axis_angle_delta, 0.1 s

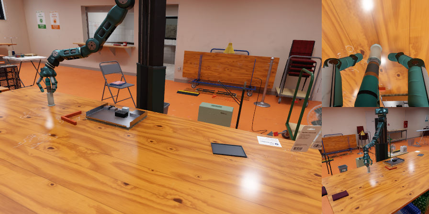R 514 -283 107, 6 12 -99, -96 27 -2, 70, tips 0 -43 151, 38 22 151, -38 22 151. Base. Camera 695 1230 494, -57 -75 -34, -81 59 5

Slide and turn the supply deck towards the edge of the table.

position: 0.0 -0.1 0.6; gripper: 7.0; thumb: 0.0 0.0 0.0; index: 0.0 0.0 0.0; middle: 0.0 0.0 0.1
base: 0.0 0.0 0.0
